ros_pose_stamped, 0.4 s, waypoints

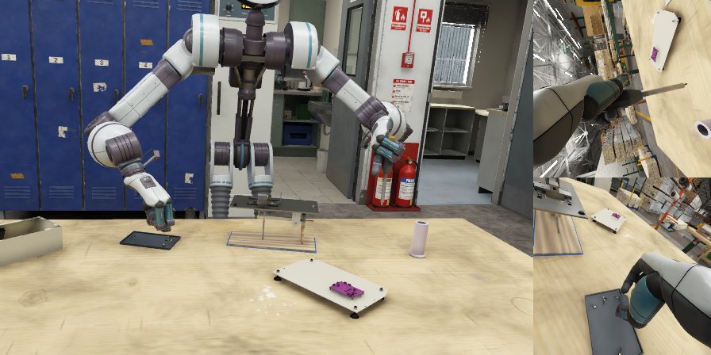R 669 -336 46, -6 11 -99, 85 52 0, 0, tips 24 46 133, 27 71 135, 9 55 93. L 773 342 282, 70 57 -43, -66 75 -6, 0, tips 85 -118 98, 31 -40 85, 7 -42 73. Base. Camera 1966 -312 532, -95 20 -24, 19 98 6
right_pose: {position: {x: 0.6689, y: -0.3363, z: 0.0462}, orientation: {x: -0.489, y: -0.870, z: -0.033, w: 0.055}}
right_gripper: {position: 0.0000}
right_thumb: {thumb_x: 0.0242, thumb_y: 0.0456, thumb_z: 0.1330}
right_index: {index_x: 0.0270, index_y: 0.0710, index_z: 0.1352}
right_middle: {middle_x: 0.0088, middle_y: 0.0546, middle_z: 0.0926}
left_pose: {position: {x: 0.7725, y: 0.3418, z: 0.2825}, orientation: {x: -0.311, y: 0.787, z: 0.164, w: 0.508}}
left_gripper: {position: 0.0000}
left_thumb: {thumb_x: 0.0848, thumb_y: -0.1178, thumb_z: 0.0976}
left_index: {index_x: 0.0314, index_y: -0.0403, index_z: 0.0847}
left_middle: {middle_x: 0.0072, middle_y: -0.0416, middle_z: 0.0730}
base: {forward: 0.0000, left: 0.0000, turn_left: 0.000}

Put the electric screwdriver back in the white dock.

right_pose: {position: {x: 0.6686, y: -0.3362, z: 0.0465}, orientation: {x: -0.489, y: -0.870, z: -0.032, w: 0.055}}
right_thumb: {thumb_x: 0.0238, thumb_y: 0.0456, thumb_z: 0.1332}
right_index: {index_x: 0.0269, index_y: 0.0703, index_z: 0.1350}
right_middle: {middle_x: 0.0088, middle_y: 0.0546, middle_z: 0.0920}
left_pose: {position: {x: 0.7913, y: 0.4079, z: 0.2743}, orientation: {x: -0.358, y: 0.768, z: 0.198, w: 0.492}}
left_thumb: {thumb_x: 0.0833, thumb_y: -0.1181, thumb_z: 0.0985}
left_index: {index_x: 0.0319, index_y: -0.0415, index_z: 0.0791}
left_middle: {middle_x: 0.0076, middle_y: -0.0465, middle_z: 0.0688}
